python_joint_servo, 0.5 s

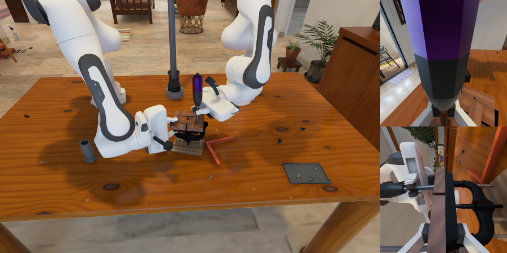R joints 2 37 18 124 80 82 -68, 447 -3 133, -40 92 0, 0 0 -100, 34. L joints 6 3 15 157 132 69 9, 447 81 202, 41 -90 -12, -91 -40 -9, 10. Camera 1118 3 669, -78 6 -63, 7 100 1
right.servo_j([0.027, 0.651, 0.320, 2.156, 1.388, 1.434, -1.190])
right.gripper.move(0.034)
left.servo_j([0.109, 0.059, 0.254, 2.741, 2.298, 1.208, 0.151])
left.gripper.move(0.010)

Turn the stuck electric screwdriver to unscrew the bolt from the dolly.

right.servo_j([0.027, 0.648, 0.320, 2.160, 1.389, 1.433, -1.190])
right.gripper.move(0.000)
left.servo_j([0.108, 0.062, 0.253, 2.740, 2.300, 1.212, 0.147])
left.gripper.move(0.000)
